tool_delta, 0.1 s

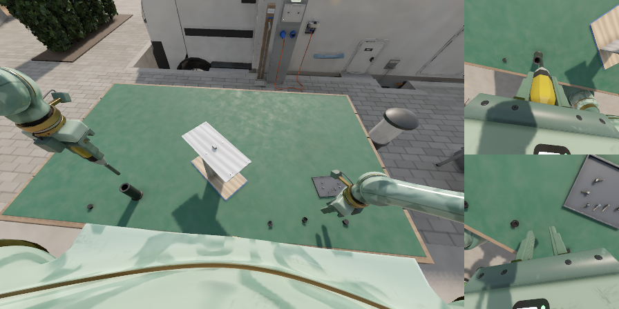R 367 609 156, -13 99 1, 78 10 62, 31. L -406 374 244, 0 100 1, 100 0 -8, 33. Base. Head 5 57. Camera 677, 0 84 55, 100 0 0

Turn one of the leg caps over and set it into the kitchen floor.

R453525492493494514500 L493488523500500500467
